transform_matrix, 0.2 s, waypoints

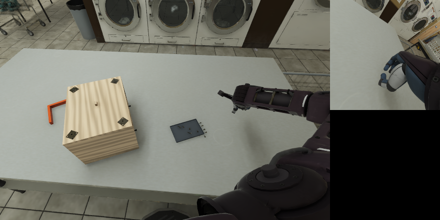R 381 -528 116, 0 0 -100, 35 -94 0, 3, tips 14 28 91, 15 51 92, 5 36 62, -8 34 55, -18 33 50. Base. Head -26 51. Camera 117 -39 683, 56 -27 -78, -44 -90 0
matrix: 0.937 0.349 0.000 0.381 0.349 -0.937 0.000 -0.528 0.000 0.000 -1.000 0.116; gripper: 0.003; thumb: 0.014 0.028 0.091; index: 0.015 0.051 0.092; middle: 0.005 0.036 0.062; ring: -0.008 0.034 0.055; little: -0.018 0.033 0.050
base: 0.000 0.000 0.000
head: -0.450 0.897

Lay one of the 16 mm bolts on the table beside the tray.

matrix: 0.937 0.349 -0.001 0.380 0.349 -0.937 -0.001 -0.528 -0.001 0.001 -1.000 0.117; gripper: 0.002; middle: 0.005 0.037 0.063
base: 0.007 0.020 0.000
head: -0.448 0.897
